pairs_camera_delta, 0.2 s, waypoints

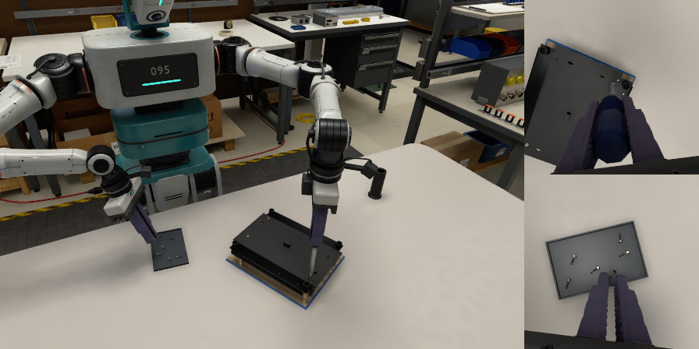R -307 171 990, 29 79 53, -7 57 -82, 9. L 125 138 825, -2 82 57, -8 56 -82, 29. Base. Camera 782, 2 -82 -57

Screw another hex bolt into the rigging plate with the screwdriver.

R: position x=+7 y=-6 z=+24 rotation rx=+0.6 ry=+0.2 rz=+9.5 grip=+1 | L: position x=+0 y=+4 z=+2 rotation rx=-0.1 ry=+0.0 rz=-0.1 grip=-29 | base forward=+0 left=+0 turn_left=+0.0
